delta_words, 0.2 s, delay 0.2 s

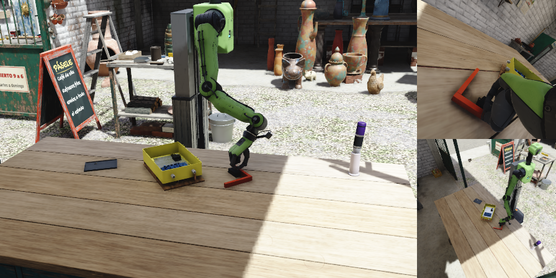R 109 804 1678, -2 100 -1, -88 -2 -48, 0, tips 18 41 106, 20 53 107, 6 45 66, -10 42 59. Base. Camera 1590, -1 37 93, 100 3 0

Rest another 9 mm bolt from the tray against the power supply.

R down 3 tipaway 0 open 1t500502499i500498498m500500500r500500500 B500500500
